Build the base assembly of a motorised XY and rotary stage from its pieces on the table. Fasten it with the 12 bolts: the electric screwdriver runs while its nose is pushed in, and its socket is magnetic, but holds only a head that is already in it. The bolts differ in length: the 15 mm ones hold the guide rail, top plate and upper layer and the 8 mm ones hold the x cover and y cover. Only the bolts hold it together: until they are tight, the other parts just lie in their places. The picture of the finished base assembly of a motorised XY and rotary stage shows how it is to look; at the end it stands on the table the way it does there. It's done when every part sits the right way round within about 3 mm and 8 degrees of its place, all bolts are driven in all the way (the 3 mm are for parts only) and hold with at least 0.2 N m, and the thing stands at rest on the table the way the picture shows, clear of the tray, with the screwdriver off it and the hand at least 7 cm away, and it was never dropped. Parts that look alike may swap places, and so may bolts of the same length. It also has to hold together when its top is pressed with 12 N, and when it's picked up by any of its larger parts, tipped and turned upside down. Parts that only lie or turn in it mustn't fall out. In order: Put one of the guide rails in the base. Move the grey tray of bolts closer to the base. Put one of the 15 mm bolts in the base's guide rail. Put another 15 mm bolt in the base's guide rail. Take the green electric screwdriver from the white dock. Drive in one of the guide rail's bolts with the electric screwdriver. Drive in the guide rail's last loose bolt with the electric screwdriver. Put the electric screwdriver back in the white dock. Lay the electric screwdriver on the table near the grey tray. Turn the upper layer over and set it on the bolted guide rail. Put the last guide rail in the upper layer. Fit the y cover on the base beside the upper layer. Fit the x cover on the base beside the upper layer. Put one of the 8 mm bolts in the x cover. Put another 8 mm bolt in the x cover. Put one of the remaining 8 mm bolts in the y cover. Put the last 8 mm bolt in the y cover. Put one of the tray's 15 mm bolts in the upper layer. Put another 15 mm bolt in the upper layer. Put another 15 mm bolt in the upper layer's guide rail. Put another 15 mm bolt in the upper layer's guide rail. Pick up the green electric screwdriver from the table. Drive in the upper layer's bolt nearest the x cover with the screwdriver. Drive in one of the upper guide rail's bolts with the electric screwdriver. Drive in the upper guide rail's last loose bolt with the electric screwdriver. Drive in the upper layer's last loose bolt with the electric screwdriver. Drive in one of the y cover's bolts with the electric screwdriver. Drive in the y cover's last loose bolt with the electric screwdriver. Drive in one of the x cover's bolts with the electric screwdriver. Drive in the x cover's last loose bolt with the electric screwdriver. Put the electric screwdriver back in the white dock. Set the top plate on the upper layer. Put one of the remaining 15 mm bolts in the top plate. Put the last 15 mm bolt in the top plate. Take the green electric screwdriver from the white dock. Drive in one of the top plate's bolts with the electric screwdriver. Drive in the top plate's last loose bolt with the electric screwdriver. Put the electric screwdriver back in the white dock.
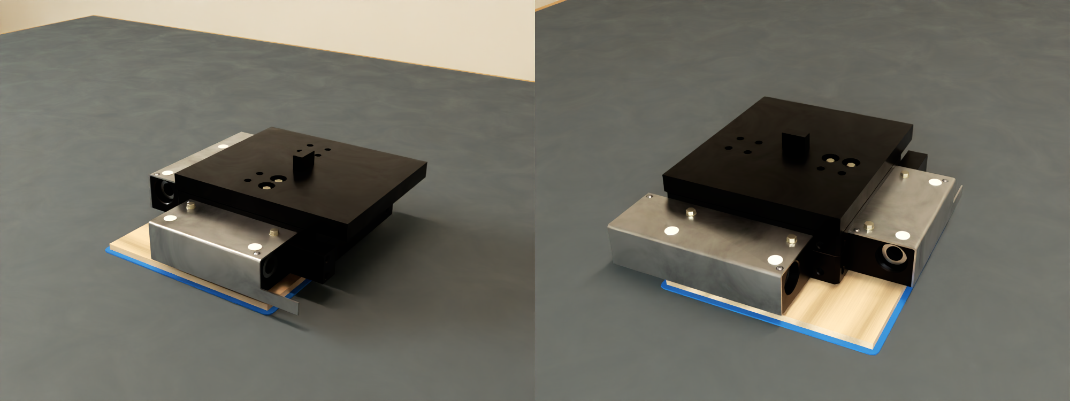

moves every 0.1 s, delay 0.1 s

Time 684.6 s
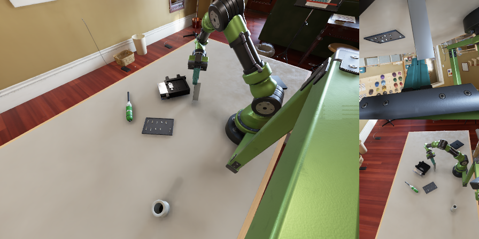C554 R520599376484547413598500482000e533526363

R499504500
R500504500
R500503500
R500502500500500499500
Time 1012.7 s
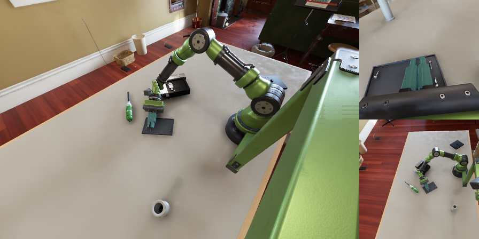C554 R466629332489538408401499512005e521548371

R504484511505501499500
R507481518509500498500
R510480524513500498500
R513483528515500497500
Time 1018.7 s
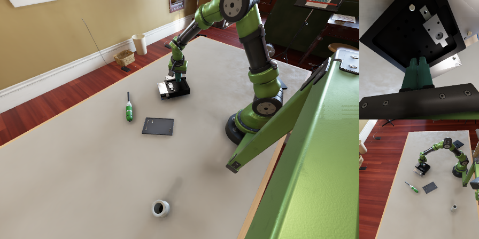C554 R500621413502597523402498518005e537518353

hold
hold
hold
hold
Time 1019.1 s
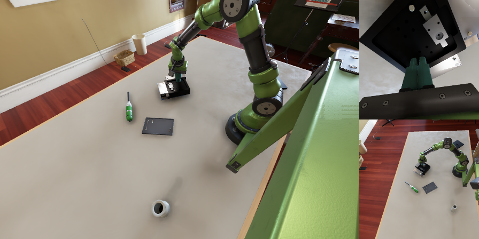C554 R500622413502597523402498518005e537518353

hold
R500500500500500500515
R500500500500500500505
hold
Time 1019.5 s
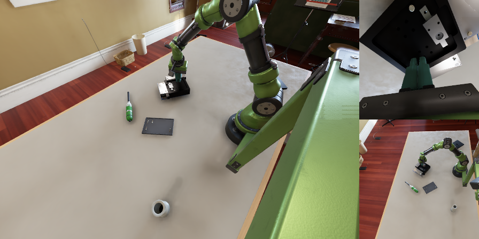C554 R500622413502597523402498518005e537518353

hold
hold
hold
hold
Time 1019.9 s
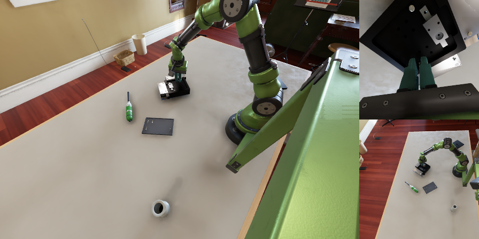C554 R500622413502597523402498518010e537518353

hold
hold
hold
hold
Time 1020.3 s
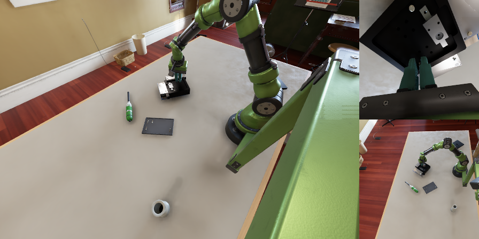C554 R500622413502597523402498518010e537518353

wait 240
R500499500
R500497500
R500494500
R500491500
R499489496498500500500
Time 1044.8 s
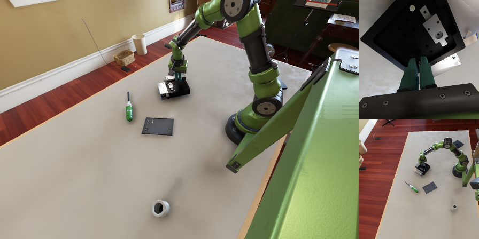C554 R500620413502597523402498518010e538517352

R499487491496500501500
R498488484492500501500
R497491475488500502500
R495494469486500503500
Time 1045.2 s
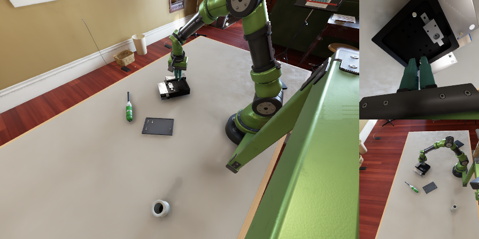C554 R499615408501599514402498518010e542514351

R495496466484500503500
R495499464482500502514
R495501464482500502500
R495502464482500503500
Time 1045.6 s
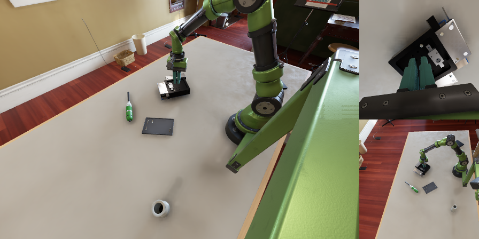C554 R497613395497600493402498518010e544514352

R495501463482500503500
R495501463482500503500
R495502464482499503500
R495503464483499503500
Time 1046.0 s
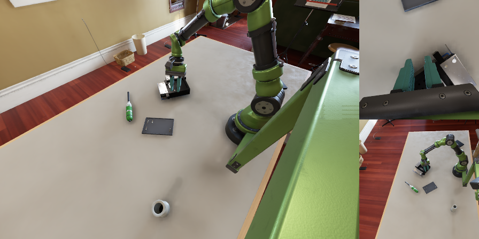C554 R495614378493594466402499518024e545514355

R495503464483500503500
R495503464482500503500
R495503464482500503500
R495503464482500503500
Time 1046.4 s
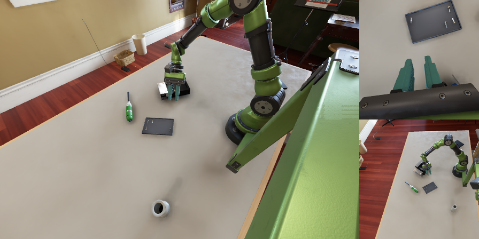C554 R493615362489581443402499517024e543517358

R495504464482500503500
R495505465483500503500
R495506465483500503500
R495508467483500503500
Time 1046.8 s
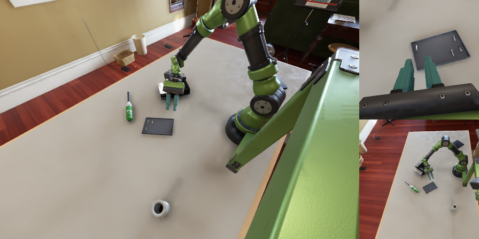C554 R490617346486562423402500517024e540521363

R496511471485500503500
R496513476488500503500
R497514482491500502500
R499512490494500501500
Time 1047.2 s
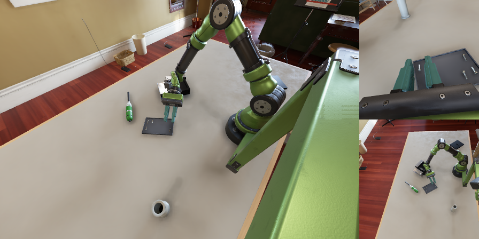C554 R488622333484543411401499517024e534530370

R500508496
R500504499
R500502500
hold
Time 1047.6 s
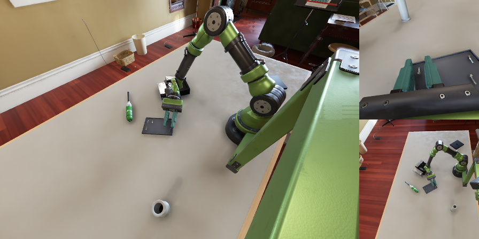C554 R488625330484538409401499517024e532535372

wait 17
R500500500500500500486
R500501500
hold
R501502499500501500500
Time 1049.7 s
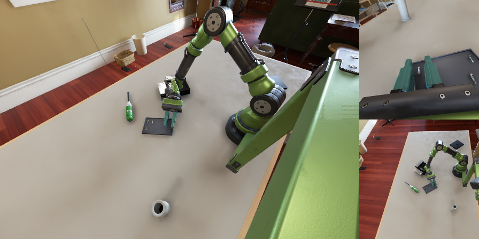C554 R488626330484538409401499517024e532535372

R501502499
R501503499500501500500
R501503499
R501503498500501500500
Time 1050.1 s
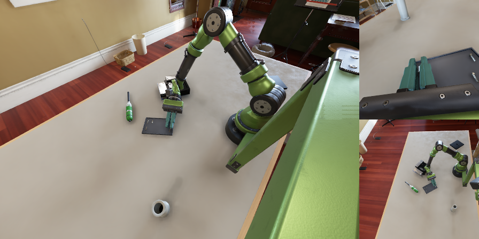C554 R489627330483538409402499518010e532535373

R500503499
R500503499
hold
R499502500
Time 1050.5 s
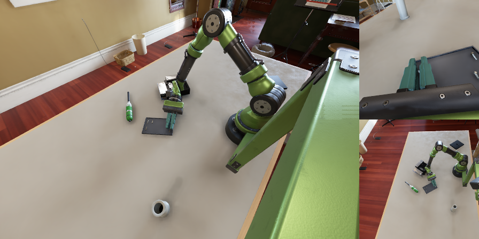C554 R489628329482538409402499519010e531536373

R499501500500501500500
R498501500
R498500501
R498500501
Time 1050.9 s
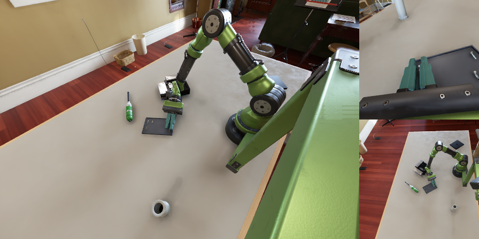C554 R488629329481538409402499520010e531536373

hold
R499501500
R500502500
R501502501
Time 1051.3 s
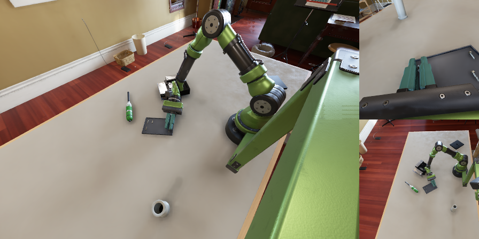C554 R487629330481538409402499520010e531537373

R501502501
R500502501
R500502501
hold
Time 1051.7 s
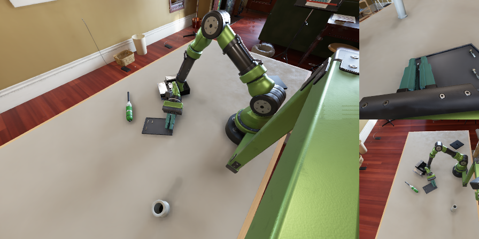C554 R488630330481538409402499520010e530538374

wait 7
R500501500501500500490
hold
hold
hold
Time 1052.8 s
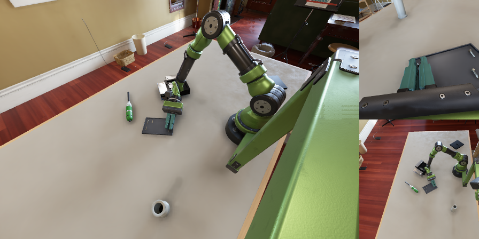C554 R488630330481538409402499520006e530538374

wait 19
R500500500
R500498500
R500493503502500499500
R500488507504500499500
R500487513508499499500
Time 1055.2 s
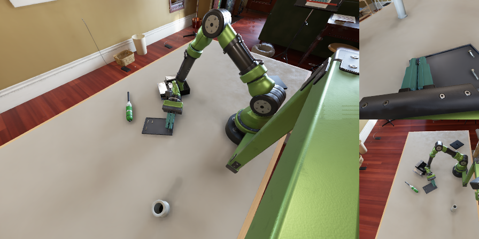C554 R488628331481539410402500520006e531536373

R499486519511499498500
R499487524514500497500
R499489527516500497500
R499491529517500497500
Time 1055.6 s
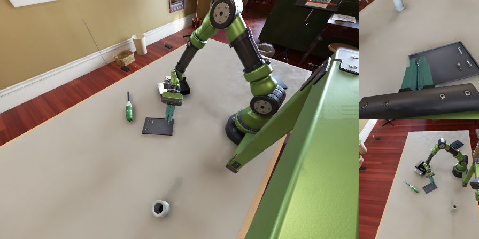C554 R487622339483554417402499520006e535527366

R500493530517500496500
R500494529517499496500
R499495529518499497500
R499495530518500497500
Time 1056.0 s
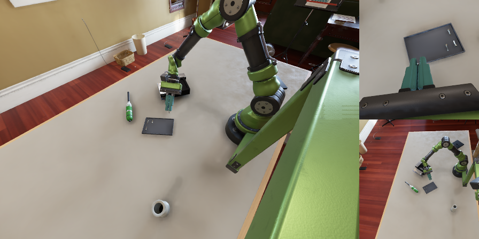C554 R487619352487574434402499519006e539520359

R499495530517500496500
R499495530517500496500
R500496530517500497500
R500496530518499497500
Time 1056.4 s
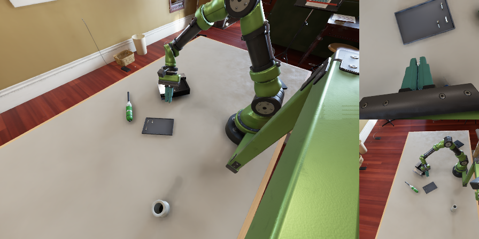C554 R487617365491589456402499519006e540516354

R500496530518499496500
R499497531517500496500
R500497531517500497500
R500497530517500497500
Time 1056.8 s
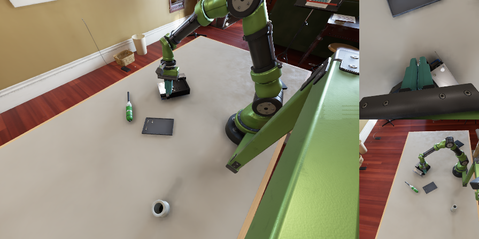C554 R487615380497599484402500518006e539515349

R500498530518500497500
R499501530517500496500
R499503529516499496500
R500506524514499497500
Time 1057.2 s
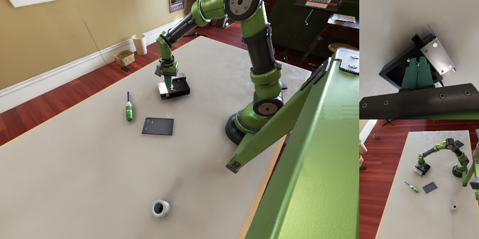C554 R486614392501600507402500518006e537516346

R500508518510500498500
R500509511506500499500
R500507505503500500500
R500505502
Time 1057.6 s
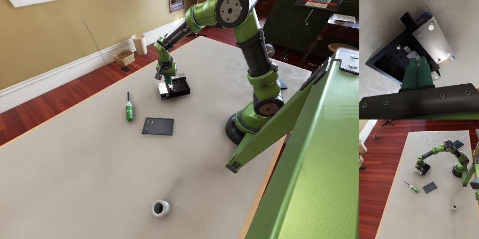C554 R486618401504597523402500517006e532519345

R500503500
hold
hold
R500500500
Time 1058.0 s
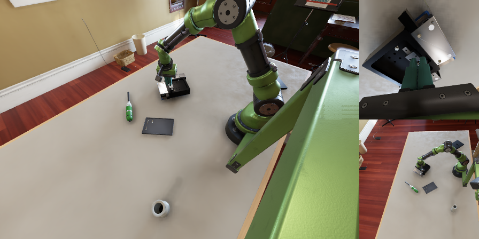C554 R486619401504597524402500518006e532519345

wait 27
R500501500
R500503500
R500505500
R500505500
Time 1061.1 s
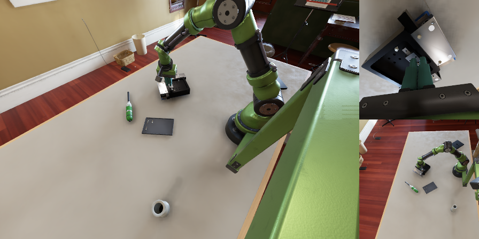C554 R486620401504597524402500518006e532519345

R500504500
hold
hold
hold
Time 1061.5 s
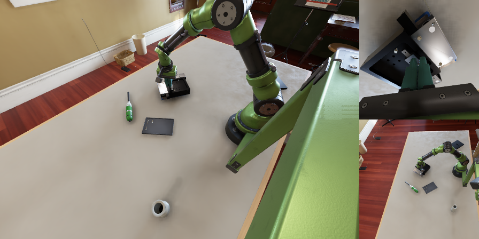C554 R486621401504597524402500518006e531520345

hold
hold
hold
hold
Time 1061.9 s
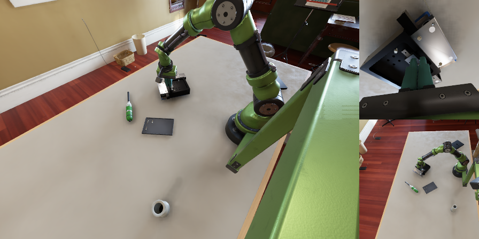C554 R486621401504597524402500518006e531520345

R500500500500500500514
R500500500500500500504
hold
hold
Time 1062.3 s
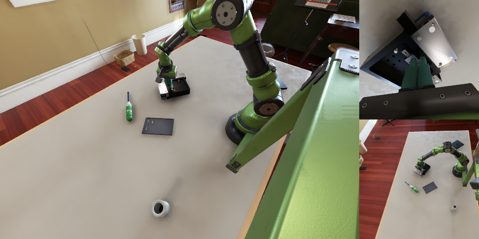C554 R486621401504597524402500518006e531520345

hold
hold
hold
hold
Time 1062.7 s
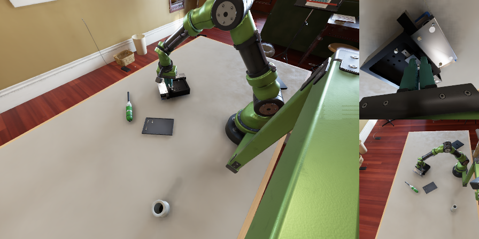C554 R486621401504597524402500518010e531520345

hold
hold
hold
hold
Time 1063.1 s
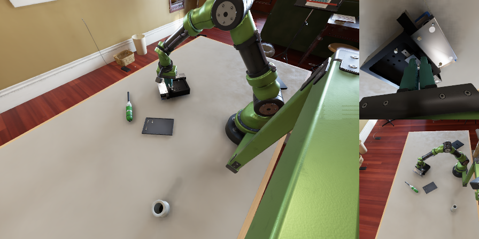C554 R486621401504597524402500518010e531520345

hold
hold
hold
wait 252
R500498500
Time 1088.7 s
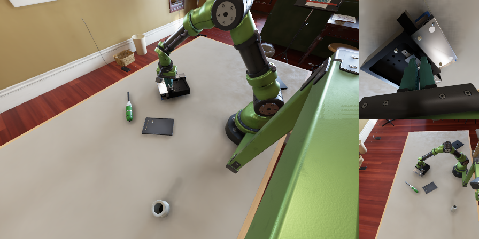C554 R486621401504597524402500518010e531520345

R500496500
R500493500
R500491499
R499489497499500500500
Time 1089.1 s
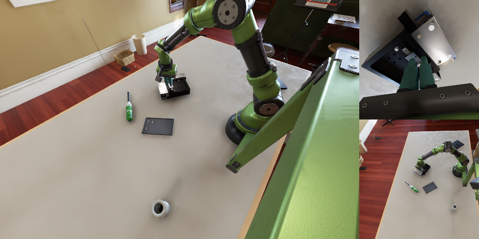C554 R486619401504597524402500517010e532519345

R497488495497500501500
R495491489493500501500
R493494484489500502500
R490498478486500503500
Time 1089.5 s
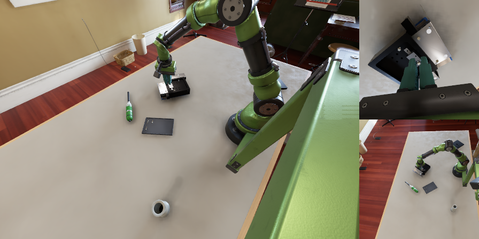C554 R485614397503599516402500517010e534518345

R489501475484500503514
R488503474483500503500
R488503473482500503500
R488504473482501503500
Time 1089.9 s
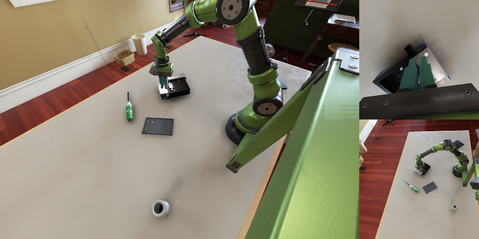C554 R480615386498600492402500518012e535519349

R488504474483501504500
R488504474483500504500
R488503474483500504500
R488503473483500503500
